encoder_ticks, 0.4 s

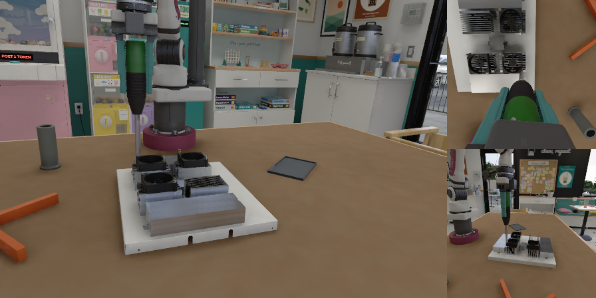R joints 27 13 107 -20 71 -35, 315 -160 221, 0 -1 -100, -20 -98 1, 37. Camera 949 -277 298, -85 43 -30, 43 90 5
2351,2194,3263,1819,2859,1655,37

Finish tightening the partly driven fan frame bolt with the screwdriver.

2346,2180,3227,1802,2919,1638,27
